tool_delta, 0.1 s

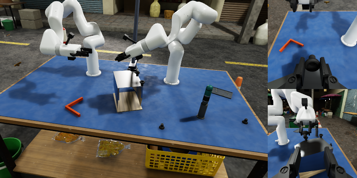R -268 381 1008, 99 0 -16, -16 0 -99, 46. L -62 404 1008, -85 50 13, 15 0 99, 29. Camera 705, 2 53 85, 100 -4 0

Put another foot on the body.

R500500498500500500500 L491513497500483500472
